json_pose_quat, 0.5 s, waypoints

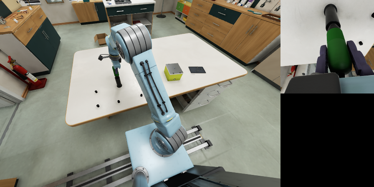R 605 176 937, -1 18 -98, -100 -9 -1, 36. Base. Camera 9 163 1407, 55 -17 -82, -30 -95 0
{"arm": {"position": [0.605, 0.176, 0.937], "rotation": [0.063, -0.735, 0.672, 0.065], "gripper": 0.036}, "base": [0.000, 0.000, 0.000]}

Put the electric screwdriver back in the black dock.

{"arm": {"position": [0.605, 0.177, 0.931], "rotation": [0.062, -0.735, 0.672, 0.065], "gripper": 0.027}}
